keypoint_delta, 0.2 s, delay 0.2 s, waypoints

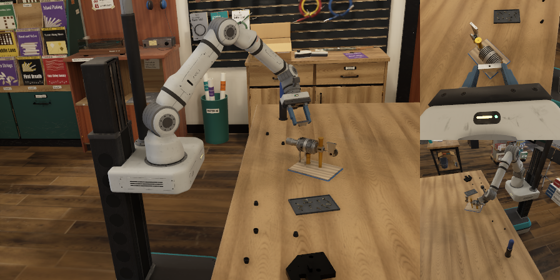R 330 590 1594, 14 71 -69, -98 0 -20, 51. Base. Camera 758, -3 38 93, 100 7 0

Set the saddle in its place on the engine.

R457514448573462539619462489 B500500500
